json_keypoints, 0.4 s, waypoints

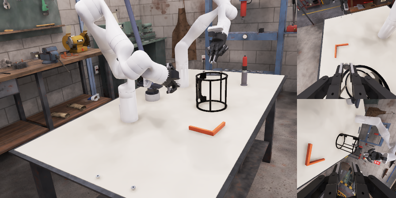R 392 -381 270, 0 90 -44, -23 42 88, 26. L 435 -36 302, -1 -69 -73, -98 15 -13, 15. Camera 917 -1345 588, -54 77 -34, 83 55 -8
{"right": {"points": [392.3, -488.6, 322.3, 397.6, -390.5, 249.7, 386.7, -370.8, 290.3]}, "left": {"points": [436.7, 46.7, 389.2, 417.9, -33.2, 299.9, 452.3, -38.6, 304.4]}}

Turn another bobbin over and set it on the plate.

{"right": {"points": [404.0, -562.3, 306.0, 416.8, -482.4, 214.0, 389.6, -456.4, 246.0]}, "left": {"points": [464.1, 36.1, 394.7, 450.5, 1.1, 279.9, 475.3, -11.9, 284.4]}}
